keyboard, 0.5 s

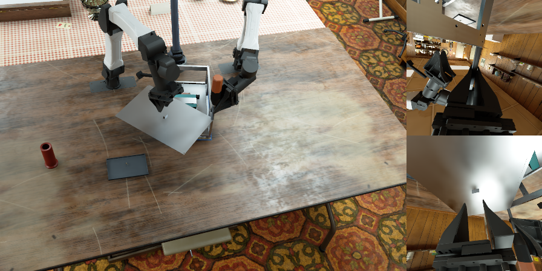R -49 1135 1039, 31 91 -27, 58 4 81, 35. L 146 1144 1044, -73 26 -64, 66 0 -75, 10. Camera 2071, 7 78 63, 100 -9 0

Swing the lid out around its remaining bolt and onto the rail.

R> d10 f15 s4 i1 q4 l1 x3 L> x10
